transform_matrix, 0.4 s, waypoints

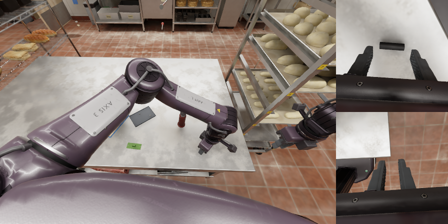R 379 -402 193, 0 0 -100, 18 -98 0, 20. L 373 -139 52, 0 0 -100, -82 57 0, 62. Base. Head 10 55. Camera 126 9 685, 56 10 -82, 17 -98 0
right matrix: 0.984 0.175 -0.003 0.379 0.175 -0.984 -0.002 -0.402 -0.003 0.001 -1.000 0.193; gripper: 0.020
left matrix: -0.569 -0.823 -0.004 0.373 -0.823 0.569 -0.001 -0.139 0.003 0.003 -1.000 0.052; gripper: 0.062
base: 0.000 0.000 0.000
head: 0.174 0.959

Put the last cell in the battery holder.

right matrix: 0.984 0.175 -0.003 0.379 0.175 -0.984 -0.002 -0.402 -0.003 0.002 -1.000 0.193
left matrix: -0.569 -0.823 0.002 0.372 -0.823 0.569 0.002 -0.139 -0.003 -0.001 -1.000 0.022; gripper: 0.058
head: 0.172 0.959
